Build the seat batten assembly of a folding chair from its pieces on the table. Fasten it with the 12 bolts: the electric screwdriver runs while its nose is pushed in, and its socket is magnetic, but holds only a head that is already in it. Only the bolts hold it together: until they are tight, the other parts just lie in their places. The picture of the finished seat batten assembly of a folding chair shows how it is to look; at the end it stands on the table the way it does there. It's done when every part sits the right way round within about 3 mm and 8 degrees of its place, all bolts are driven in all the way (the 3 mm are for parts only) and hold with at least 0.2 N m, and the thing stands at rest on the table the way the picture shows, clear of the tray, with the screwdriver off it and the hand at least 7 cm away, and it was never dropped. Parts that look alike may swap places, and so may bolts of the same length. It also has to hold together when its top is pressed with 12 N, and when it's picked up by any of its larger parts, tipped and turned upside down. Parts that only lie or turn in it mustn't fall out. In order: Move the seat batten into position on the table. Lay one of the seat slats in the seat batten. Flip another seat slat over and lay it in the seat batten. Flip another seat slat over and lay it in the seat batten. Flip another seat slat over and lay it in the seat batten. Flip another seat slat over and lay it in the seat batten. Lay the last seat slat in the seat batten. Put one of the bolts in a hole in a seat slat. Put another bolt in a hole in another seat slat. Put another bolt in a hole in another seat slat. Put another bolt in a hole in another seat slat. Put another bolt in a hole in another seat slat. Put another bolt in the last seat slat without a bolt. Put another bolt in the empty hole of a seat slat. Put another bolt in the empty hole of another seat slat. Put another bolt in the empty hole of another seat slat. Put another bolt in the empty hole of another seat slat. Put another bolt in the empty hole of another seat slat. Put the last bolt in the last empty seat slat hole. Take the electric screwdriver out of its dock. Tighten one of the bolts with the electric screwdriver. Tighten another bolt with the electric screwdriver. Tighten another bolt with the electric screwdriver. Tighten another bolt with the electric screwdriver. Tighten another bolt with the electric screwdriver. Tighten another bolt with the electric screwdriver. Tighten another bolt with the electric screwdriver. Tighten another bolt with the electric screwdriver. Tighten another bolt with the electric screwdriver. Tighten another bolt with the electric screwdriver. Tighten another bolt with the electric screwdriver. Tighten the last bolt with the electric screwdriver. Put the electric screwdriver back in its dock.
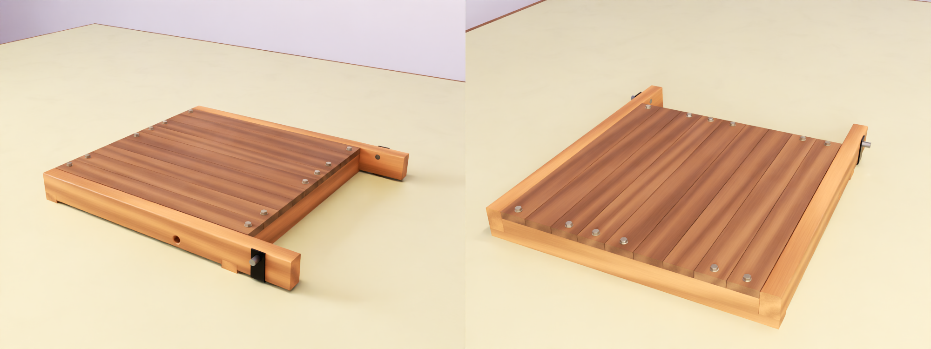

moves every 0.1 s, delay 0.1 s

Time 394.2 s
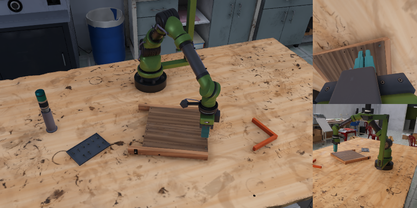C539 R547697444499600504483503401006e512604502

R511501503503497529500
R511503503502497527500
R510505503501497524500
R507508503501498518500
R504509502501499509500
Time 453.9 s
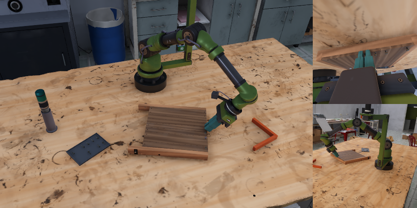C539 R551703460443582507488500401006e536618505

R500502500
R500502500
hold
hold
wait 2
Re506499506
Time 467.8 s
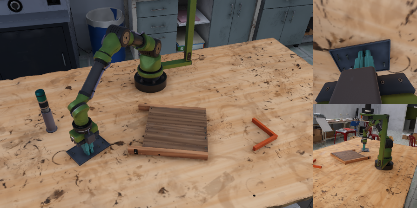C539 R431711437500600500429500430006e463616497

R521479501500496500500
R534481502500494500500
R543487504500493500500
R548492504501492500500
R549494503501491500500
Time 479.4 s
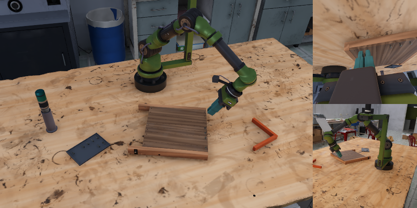C539 R556697479447585508488501401006e534608512

R500506500
hold
hold
R500500500
hold
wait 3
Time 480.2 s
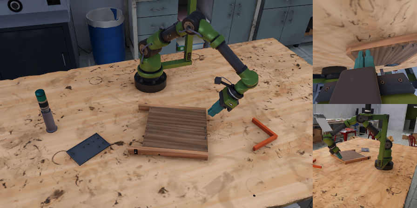C539 R557700480443582506488500401006e536610512

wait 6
R499501501
R495502501
R491503501
R492503501
R495503501
hold
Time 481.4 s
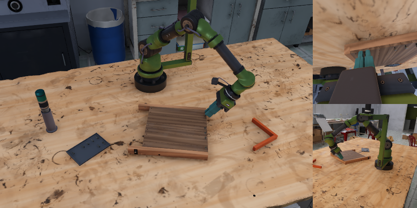C539 R554701481443582506488500401006e534609512

R499501500
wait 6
R500501500
R500502500
R500502500
R500502500
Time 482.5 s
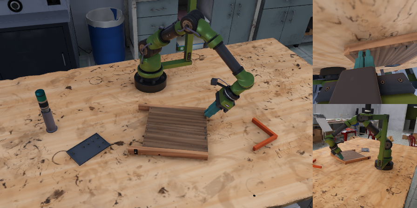C539 R554702481443582506488499401006e534609512

R500502500
R500502500
hold
R500502500
hold
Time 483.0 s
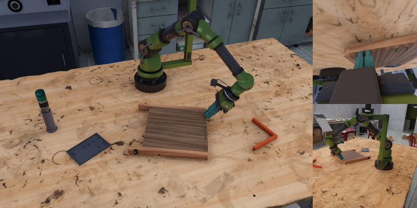C539 R554703481443582506488500401006e534610512

R500502500
hold
R500501500
hold
hold
hold
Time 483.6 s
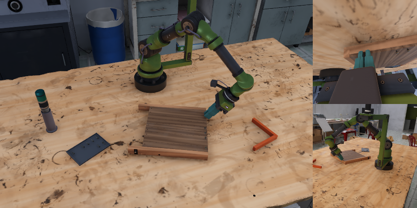C539 R554704481443582506488500401006e535610511

Re505499506
R500500500500500500514
R501500500500500500504
hold
hold
hold
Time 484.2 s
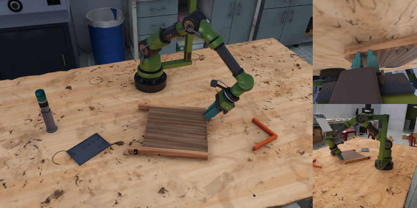C539 R554704481443582507488500401018e536610513

R500498500
R501496500
R502493500
R502492500
R501495500
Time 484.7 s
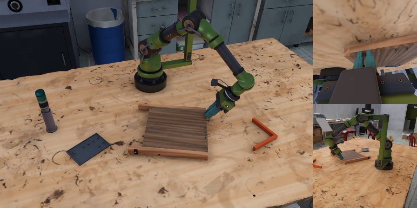C539 R554702481443582506488500401010e536609513

hold
hold
R500500500
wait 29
R500498500
R499493499
R494488497500501499500
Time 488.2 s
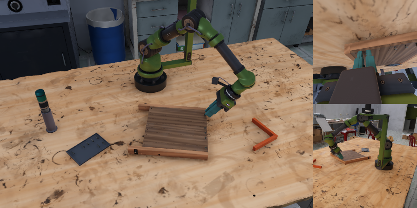C539 R555701481443582507488500401010e536609514

R479488493501503497500
R465492489501506495500
R456497485501508494500
R453499484501508493503
R452500483501509492500
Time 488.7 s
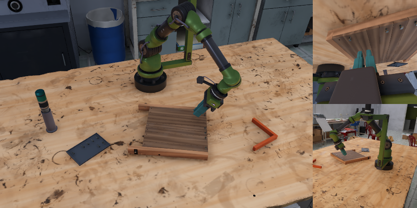C539 R539696475451586513479502402010e525601513

R453501484500509492500
R453502484499509492500
R453502484499510491500
R452501484498510491500
R453501484497510492500
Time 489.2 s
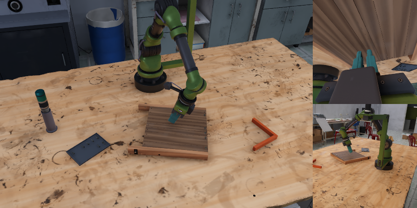C539 R513697467469593519463506407013e508595512

R453502484496510492500
R453502483496509492500
R453501483495509493500
R452501483495509494500
R452502482494509494500
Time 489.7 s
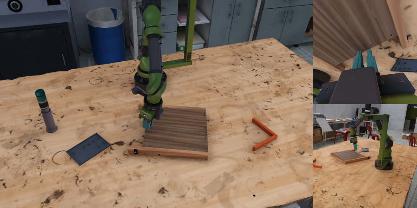C539 R487698458486598516447506415013e494594511

R452502482494509494500
R451502482494509495500
R452502482494508496500
R454504482494507497500
R458506484494507498500
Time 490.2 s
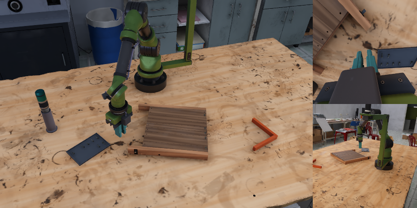C539 R460699449497600506435503424013e481598508

R467511488495505498500
R478513491497503499500
R490513495498502500500
R497510499
hold
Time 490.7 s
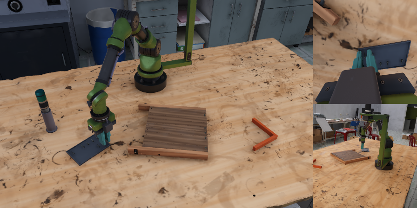C539 R447704444500600500430500429013e472604503

hold
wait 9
R500500500500500500497
R499502502501500499507
R497504504503500497500
R494506507505499495500
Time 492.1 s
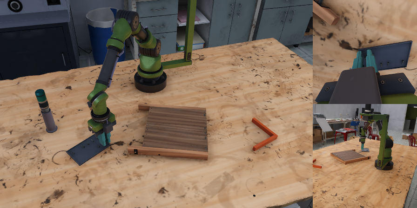C539 R447706444500600500430500429010e471604503

R491507510506499494500
R493508509505500496500
R496508506503500497500
R498507503
R499505501
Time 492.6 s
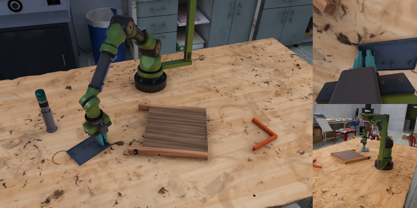C539 R444709448508599508430511429010e466608501

R500503500
R500501500500500500490
R500501500
hold
hold
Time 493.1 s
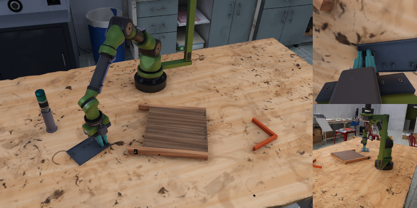C539 R444711449509599509431513429010e466609501

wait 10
R500500500
R500495500
R503488500
R513481499500498501500
R525478498499495501500
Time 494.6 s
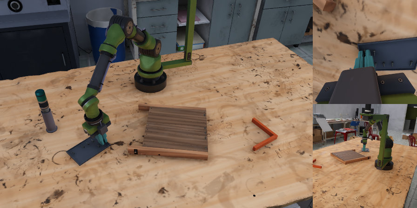C539 R444709449509599509431513429006e467608502

R537482498499492501500
R545488498499491501500
R548492497499491501500
R548494497499490501500
R549496497499489501500
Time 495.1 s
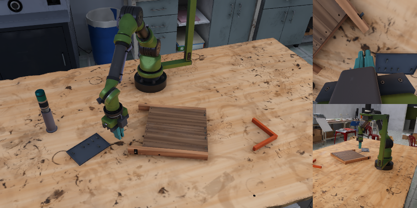C539 R462701447506600508439510421006e477600506

R549496497498489501500
R549497497498489501500
R549497497498490501500
R550497497498489500500
R550496497498489500500
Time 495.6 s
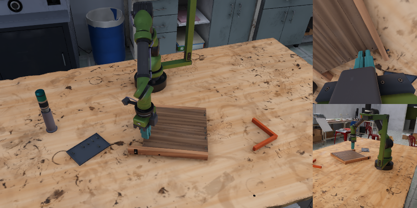C539 R491698445501600505458505409006e488597507

R549496496498490500500
R549498496498490500500
R548499496498490500500
R547499497498490500500
R542502497499492500500
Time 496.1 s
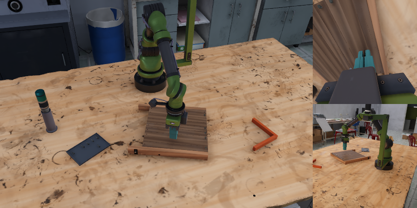C539 R518697443500600502477502403006e498599505

R534505497499494500500
R524510498499496500500
R515513499499497500500
R507513500
R502509500
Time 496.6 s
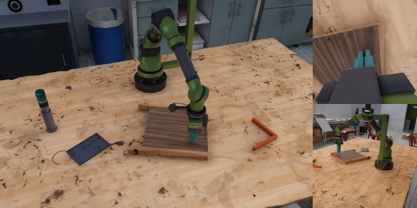C539 R534700442500600500488500401006e505603502

hold
R499501500
hold
hold
R500500500
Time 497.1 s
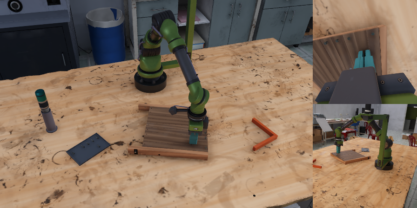C539 R535703442500600500488500401006e506604501

hold
R500501500
R500502500
R500503501
hold
R500502500
R500502500500499500514
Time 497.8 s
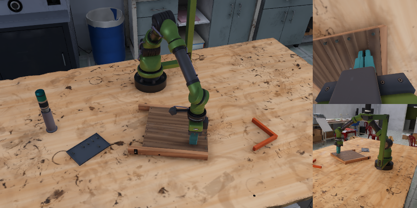C539 R535704442500600500488500401006e506604501

R500502500500499500509
R500502500500500500500
R500501500
hold
hold
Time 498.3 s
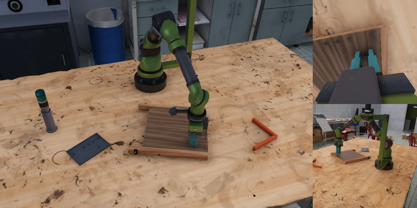C539 R535704442500600500488500401016e506605500

hold
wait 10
R500499500500500499500
R501496500499500496500
R502493500499500489500
R503492500499500481500
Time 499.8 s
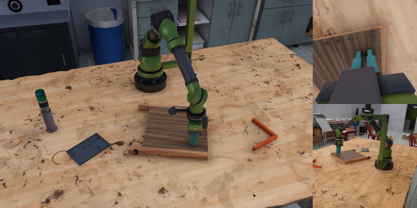C539 R535703442505600499489499401015e505604501

R503492500498500476500
R503491500497500474500
R503491499497500475500
R502491499497500477500
R501493500498500482500
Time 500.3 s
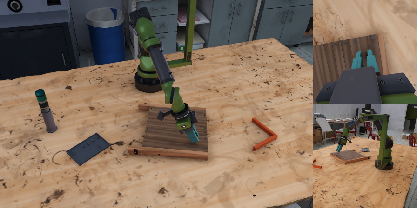C539 R537698442547588494489500401015e485602502

R501495500499500489500
R501497500500500494500
R500499500
R500500500500500499500
hold
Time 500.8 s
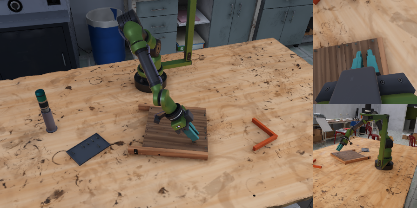C539 R537696442560580493488500401015e474605502

hold
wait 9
R500501500500500499497
R499503500499501496507
R499506500499502492500
R499509499499502489500
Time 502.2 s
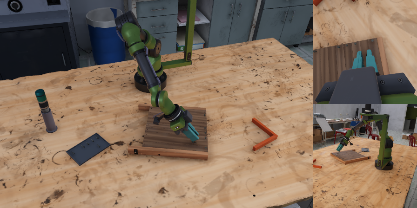C539 R537697441563577491487499401012e472606501

R499510499499502489500
R499508500499501493500
R500506500
R500504500500500499500
R499502500500500500488
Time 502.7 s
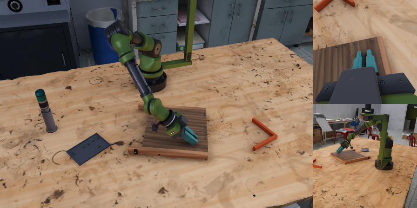C539 R537701441572569489485500401012e462614499

hold
hold
hold
hold
hold
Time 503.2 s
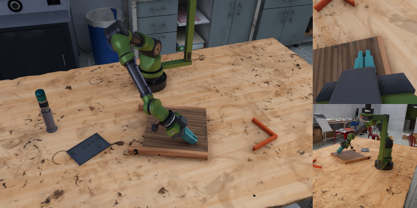C539 R536702441572569489485500401006e462614499

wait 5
Re490508500
hold
hold
R501498500
R501492500
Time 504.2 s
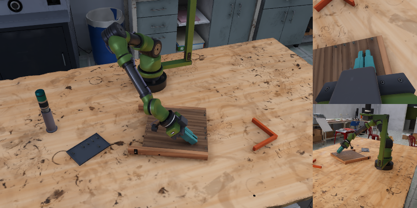C539 R536702441572569489485500401006e459616499

R503488505502499503500
R507487515505498510500
R512489524508497516500
R515494529510497522500
R515498531510496525500
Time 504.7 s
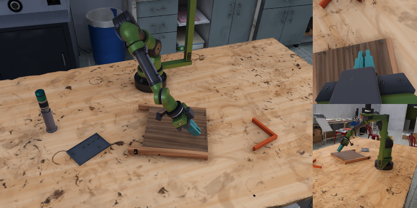C539 R539696447562578496487505401006e470605502

R514499531509496526500
R513501530508497527500
R512502529506497527500
R512501528504497527500
R512500528502498528500
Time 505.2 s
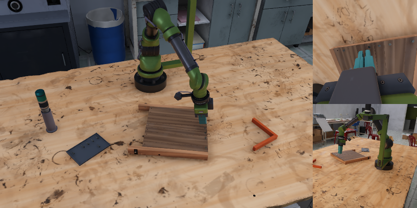C539 R547696463519597513488515402006e498597508

R513500528501498528500
R513501528499497527500
R513501527497497526500
R514501526496497525500
R513503524496497522500
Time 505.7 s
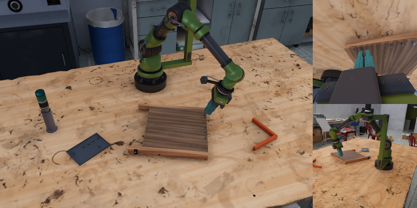C539 R555696480463592512486507401006e521600512

R510506520497498517500
R506508513497499511500
R503509506499499505500
R501507502
hold
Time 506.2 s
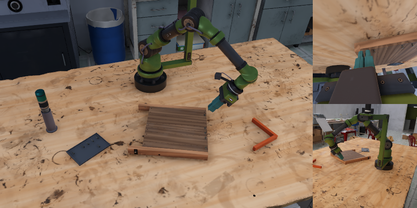C539 R558700487443582506488500401006e535608514

R500501500
hold
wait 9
R498500500
R493501501
R491503502
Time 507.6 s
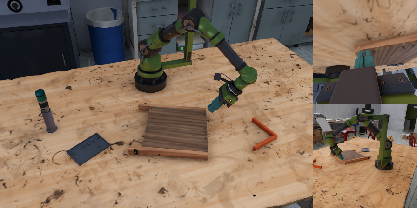C539 R558700487443582507488500401006e535608514

R492504502
R495503501
R498501500
hold
hold
hold
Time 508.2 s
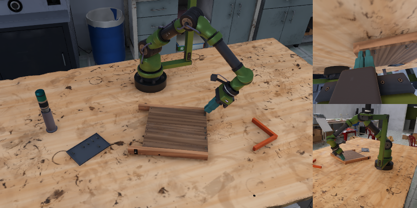C539 R555701488443582507488500401006e534607514

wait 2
R500501500
hold
R500502500
R500503500
R500503500
R500502500
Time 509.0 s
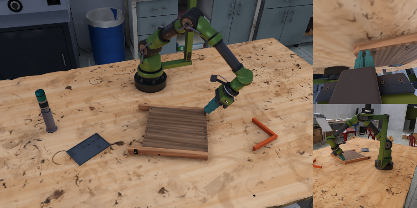C539 R555702488443582507488500401006e534607514

R500502500
R500502500
R500502500
R500502500
R500503500
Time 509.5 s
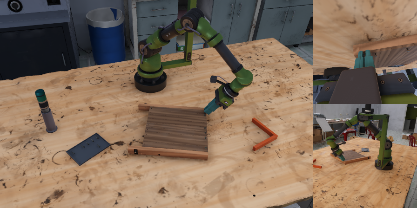C539 R555703488443582507488500401006e534608513

R500503500
R500502500
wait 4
Re505499506
R500502500500500500515
R500502500500500500504
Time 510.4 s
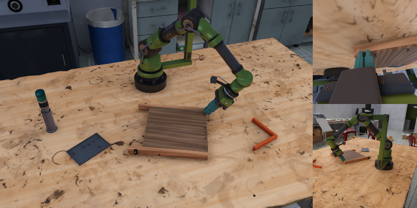C539 R555704488443582507488500401006e535608514

hold
hold
hold
R500500500
R500498500
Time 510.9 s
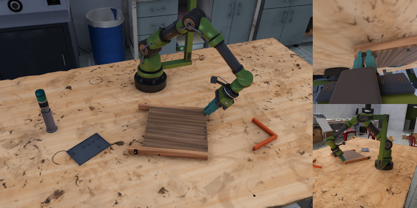C539 R555704488443582507488500401010e536608515

R501494499
R502492499
R502494500
R501498500
hold
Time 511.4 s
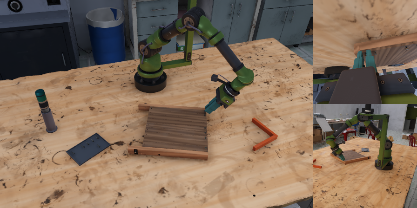C539 R555702488443582507488500401010e535607515

hold
hold
hold
hold
hold
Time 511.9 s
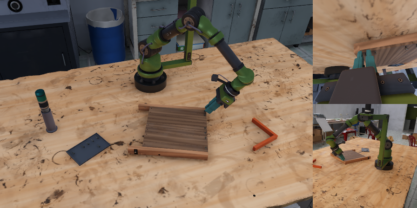C539 R556702488443582507488500401010e535607515

hold
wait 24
R500498500
R500493500
R496488498498503500500
R485486494494509500500
